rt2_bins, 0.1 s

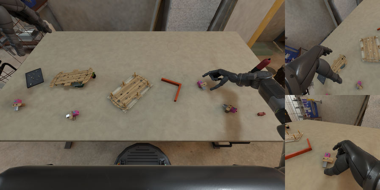R 519 -404 46, -7 67 -74, 94 30 19, 54, tips 15 -1 124, 15 94 126, 6 44 75, -10 40 66, -21 39 60. L 411 327 387, 0 0 -100, -98 17 0, 96, tips 15 12 123, 21 -106 124, 4 -106 125, -13 -107 122, -28 -104 102. Base. Head 0 55. Camera 91 -1 586, 53 0 -85, 0 -100 0

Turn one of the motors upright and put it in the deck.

0 129 132 123 128 128 130 111 128 128 128 128 128 128 128 128 128 128 128 128 128 128 128 128 128 128 128 128 128 0 128 128 128 128 128 128 128 128 128 128 128 128 128 128 128 128 128 128 128 128
